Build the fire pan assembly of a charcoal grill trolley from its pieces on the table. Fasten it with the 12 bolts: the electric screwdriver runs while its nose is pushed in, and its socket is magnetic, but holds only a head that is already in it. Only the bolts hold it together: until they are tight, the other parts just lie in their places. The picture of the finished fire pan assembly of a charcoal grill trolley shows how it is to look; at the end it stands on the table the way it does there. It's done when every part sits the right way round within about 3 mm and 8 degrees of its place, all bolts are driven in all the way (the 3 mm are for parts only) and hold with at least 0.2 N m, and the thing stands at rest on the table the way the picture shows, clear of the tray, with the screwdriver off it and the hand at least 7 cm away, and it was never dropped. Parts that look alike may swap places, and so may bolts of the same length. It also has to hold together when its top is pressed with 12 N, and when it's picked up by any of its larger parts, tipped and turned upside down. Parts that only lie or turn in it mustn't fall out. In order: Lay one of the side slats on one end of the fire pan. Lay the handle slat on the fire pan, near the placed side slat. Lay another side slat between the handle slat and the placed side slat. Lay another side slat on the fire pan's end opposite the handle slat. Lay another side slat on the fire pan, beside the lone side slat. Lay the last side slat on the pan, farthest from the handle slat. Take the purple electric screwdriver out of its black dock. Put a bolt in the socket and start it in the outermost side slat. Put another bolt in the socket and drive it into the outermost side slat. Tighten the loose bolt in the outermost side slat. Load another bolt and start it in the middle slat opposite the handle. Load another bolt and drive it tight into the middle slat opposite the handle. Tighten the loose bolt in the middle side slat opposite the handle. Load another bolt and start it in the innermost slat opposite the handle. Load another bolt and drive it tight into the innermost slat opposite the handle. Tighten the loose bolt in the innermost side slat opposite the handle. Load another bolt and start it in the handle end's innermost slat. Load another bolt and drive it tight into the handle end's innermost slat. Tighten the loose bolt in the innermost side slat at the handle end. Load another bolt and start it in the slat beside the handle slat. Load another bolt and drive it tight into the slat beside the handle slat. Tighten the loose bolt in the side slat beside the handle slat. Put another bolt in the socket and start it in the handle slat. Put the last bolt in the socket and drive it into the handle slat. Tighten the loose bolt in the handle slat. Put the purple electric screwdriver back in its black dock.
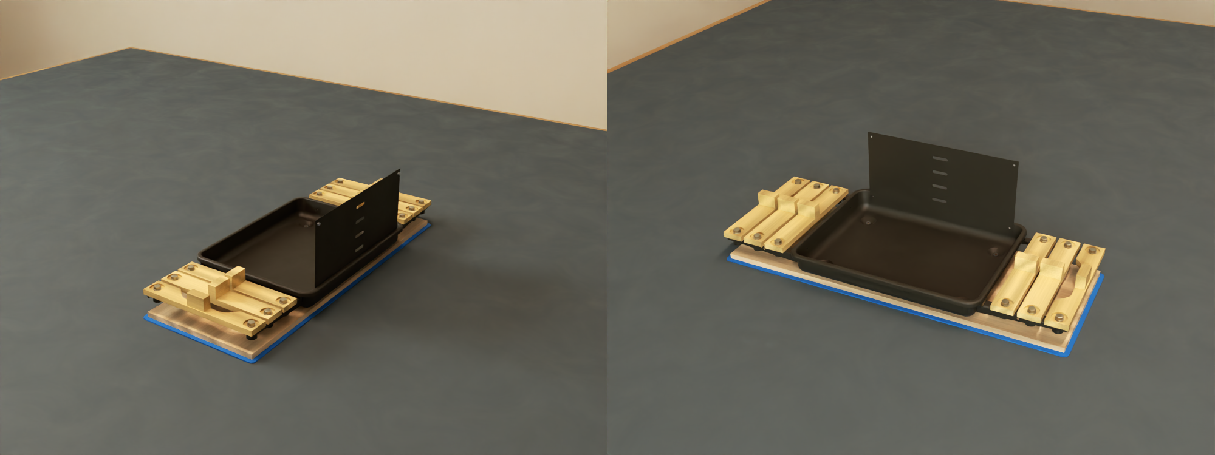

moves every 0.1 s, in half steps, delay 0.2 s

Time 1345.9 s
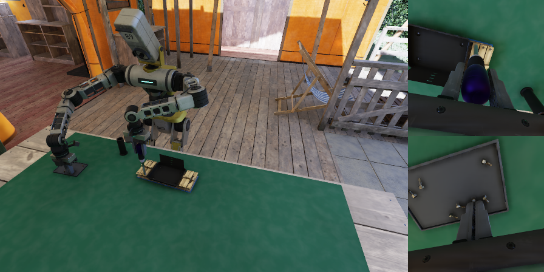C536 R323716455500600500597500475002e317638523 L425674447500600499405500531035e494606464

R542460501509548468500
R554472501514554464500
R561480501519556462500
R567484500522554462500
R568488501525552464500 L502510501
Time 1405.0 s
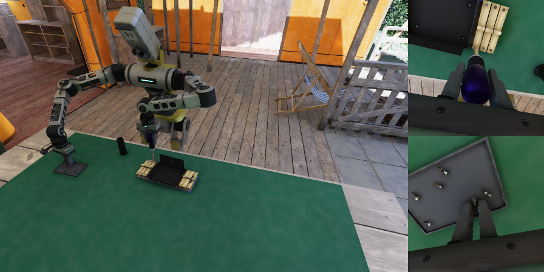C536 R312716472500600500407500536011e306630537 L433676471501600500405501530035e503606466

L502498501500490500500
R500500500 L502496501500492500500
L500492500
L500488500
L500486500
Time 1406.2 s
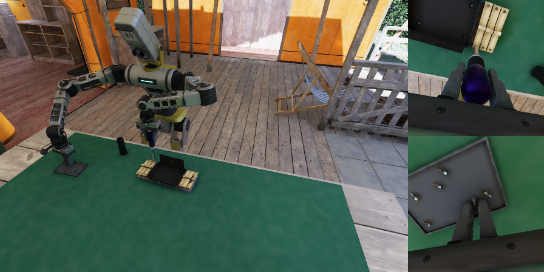C536 R312717472500600500407500536011e306630537 L433673471500600500403500526035e504604467

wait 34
L500490500
R502500501 L501478498
R502502501 L498468492
R502504501500500500496 L494462480
L485466457
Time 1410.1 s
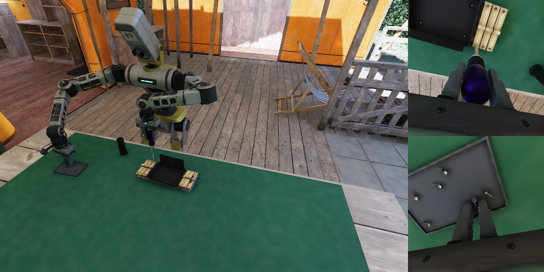C536 R312717472500600500407500536011e306630537 L434670471500600500403500526035e504603467

R500502500500500500495 L477476436
L473490424
L474504422e465504488
L480520435
L486532455
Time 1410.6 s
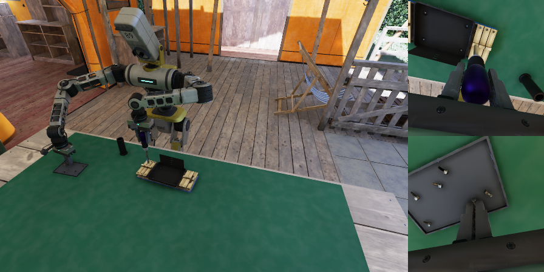C536 R313717472500600500407500536002e306631537 L428664456500600500403500526035e500602466

L493532477
L496526491
L498518499
L500512500
L502506501
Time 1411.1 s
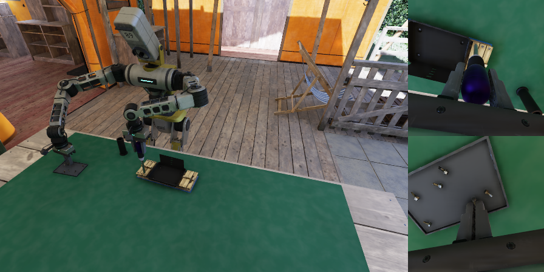C536 R313717472500600500407500536002e306630537 L425672447500600500403500526035e494605464

L502504501
L500504500
L500504500
L500502500
L500502500
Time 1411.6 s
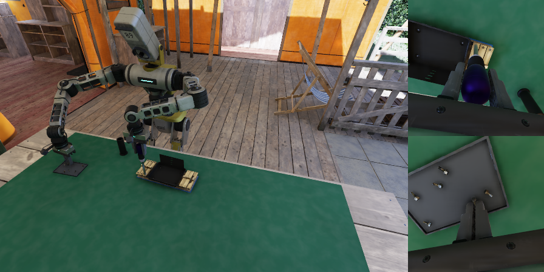C536 R313717472500600500407500536002e306630537 L425673447500600500403500526035e494607464

hold
hold
hold
hold
hold
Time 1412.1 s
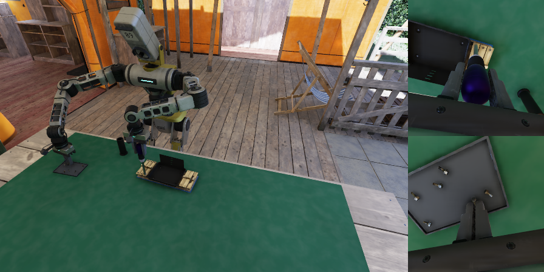C536 R313717472500600500407500536002e306630537 L425674447500600500403500526035e494607464

hold
hold
hold
hold
hold
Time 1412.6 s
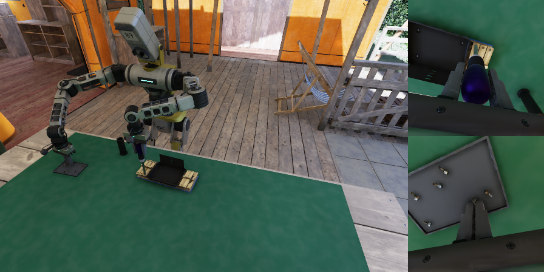C536 R313717472500600500407500536002e306630537 L425674447500600500403500526035e494607464

hold
hold
hold
hold
hold
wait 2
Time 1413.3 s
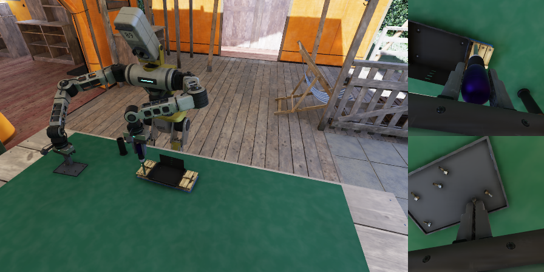C536 R313717472500600500407500536002e306630537 L425674447500600500403500526035e494607464

hold
hold
hold
hold
hold
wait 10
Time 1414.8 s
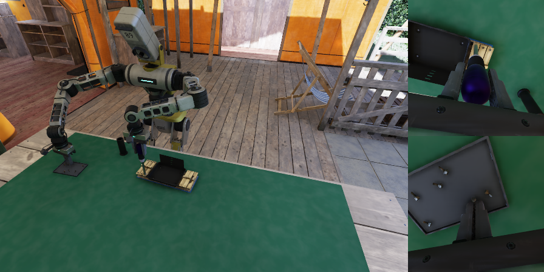C536 R313717472500600500407500536002e306630537 L425674447500600500403500526035e494607464

hold
hold
hold
hold
hold
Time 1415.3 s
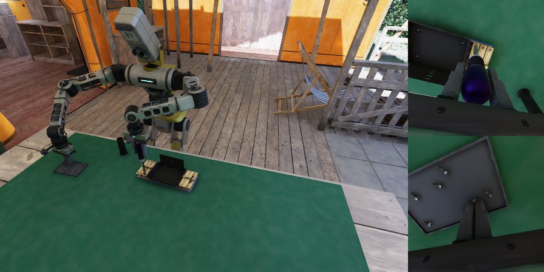C536 R313717472500600500407500536002e306630537 L425674447500600500403500526035e494607464

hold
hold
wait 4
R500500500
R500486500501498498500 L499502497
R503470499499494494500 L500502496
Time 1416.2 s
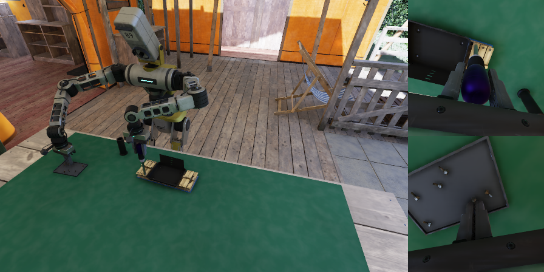C536 R313717472500600500407500536002e306630537 L425674447500600500403500526035e494607464

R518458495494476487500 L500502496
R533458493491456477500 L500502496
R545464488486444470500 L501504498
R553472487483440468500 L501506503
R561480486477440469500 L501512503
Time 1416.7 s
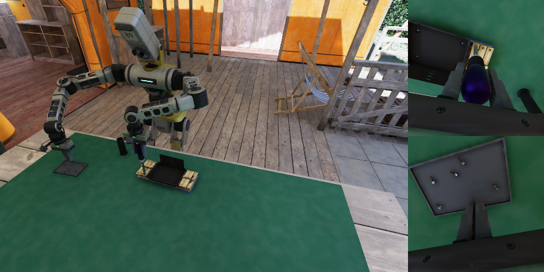C536 R316709471510599497402510518002e304628540 L425674447500600501403500526035e494607464

R565484487472442470500 L501516503
R569488484469444471500
R573490482465444473500
R575492479462446474500
R578494478458448473500e511526490 L500508500
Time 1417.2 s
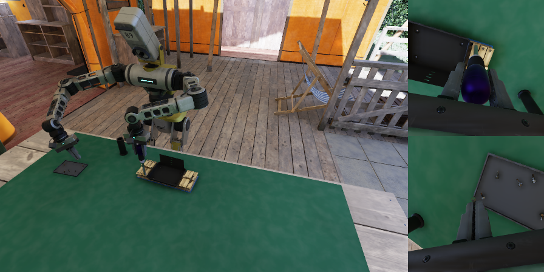C536 R333703468541590489415534460002e304632542 L425675447500600499403500526035e494607464

R582494479454450476500
R588494480451454476500 L502510501
R594494482453458477500
R598492479453464480500
R599490475464474486500
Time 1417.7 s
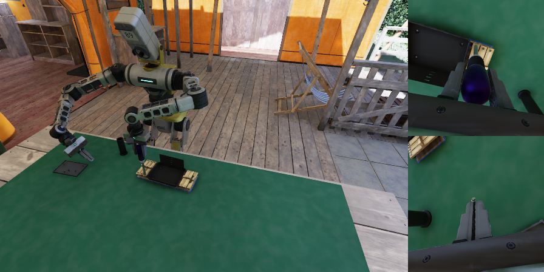C536 R355701462568571482453522414002e307640540 L425675447500600500403500526035e494607464

R593490476478486491500 L500510500
R573492482489494495500
R547496489
R522496495
hold
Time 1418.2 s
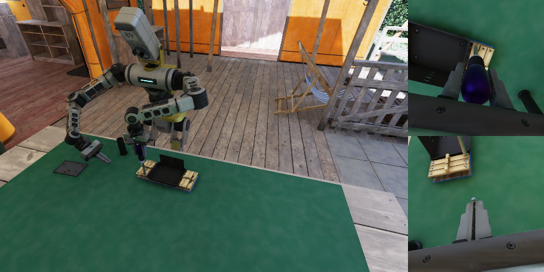C536 R380699456579557479474500403002e314648534 L425675447500600500403500526035e494608464

hold
R498502499
L501510498
hold
hold
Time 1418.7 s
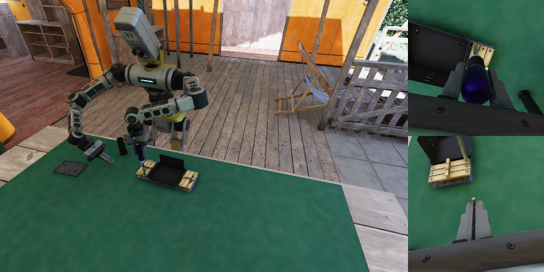C536 R383698455579557478474500403002e315648533 L425676447500600500403500526035e494608464

hold
hold
hold
hold
hold
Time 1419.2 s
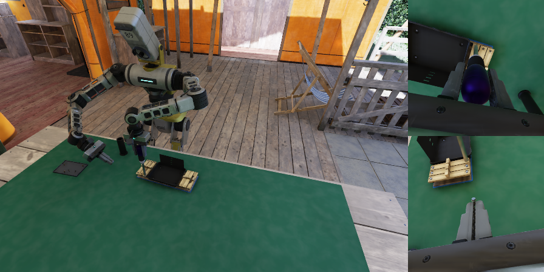C536 R383698455579557478474500403002e315649533 L425676447500600500403500526035e494608464

hold
hold
L502502501
L502498501500498500500
L500498500500494500500
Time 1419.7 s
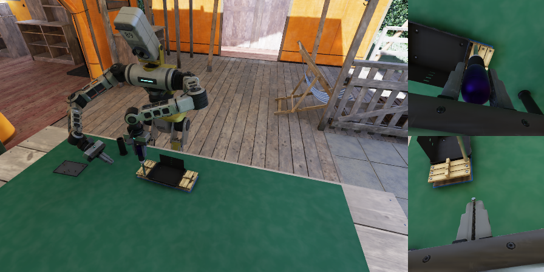C536 R383698455579557478474500403002e315649533 L425676447500600500403500526035e494608464

L500496500500490500500
L500494500
L500490500
L501486498
L500486500
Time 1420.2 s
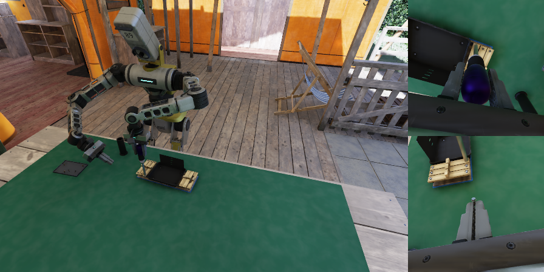C536 R383698455579557478474500403002e315649533 L426675447500600500402500521035e495607464

L500494500
hold
hold
hold
hold
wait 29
